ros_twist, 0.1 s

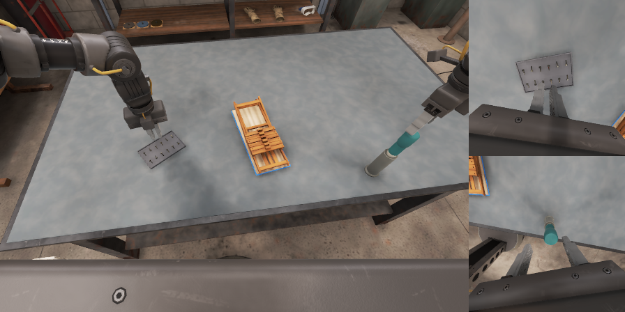R 474 -465 250, 0 0 -100, 53 -85 0, 60. L 566 260 89, -1 0 -100, 31 -95 0, 12. Base. Head 0 58. Camera 119 -1 668, 53 0 -85, 0 -100 0

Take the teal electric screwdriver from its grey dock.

right_twist: {linear: {x: -0.001, y: -0.007, z: -0.054}, angular: {x: 0.07, y: 0.01, z: -0.05}}
right_gripper: {position: 0.060}
left_twist: {linear: {x: 0.037, y: 0.016, z: -0.089}, angular: {x: 0.00, y: 0.01, z: 0.72}}
left_gripper: {position: 0.012}
cmd_vel: {linear: {x: 0.000, y: 0.000}, angular: {z: 0.00}}
head: {pan: 0.00, tilt: 0.00}
